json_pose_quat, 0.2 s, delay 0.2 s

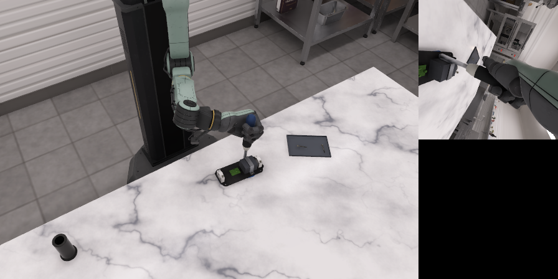R 517 53 144, 89 32 -34, -35 94 -4, 0, tips 79 114 95, 28 38 83, 6 37 69, -16 38 60. Camera 1016 -461 996, -55 34 -76, 53 85 0
{"arm": {"position": [0.517, 0.053, 0.144], "rotation": [0.567, -0.157, 0.804, 0.085], "gripper": 0.000, "thumb": [0.079, 0.114, 0.095], "index": [0.028, 0.038, 0.083], "middle": [0.006, 0.037, 0.069], "ring": [-0.016, 0.038, 0.060]}}

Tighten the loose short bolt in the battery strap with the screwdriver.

{"arm": {"position": [0.517, 0.053, 0.141], "rotation": [0.570, -0.154, 0.802, 0.086], "thumb": [0.079, 0.114, 0.096], "index": [0.028, 0.038, 0.079], "middle": [0.006, 0.040, 0.069], "ring": [-0.016, 0.041, 0.058]}}
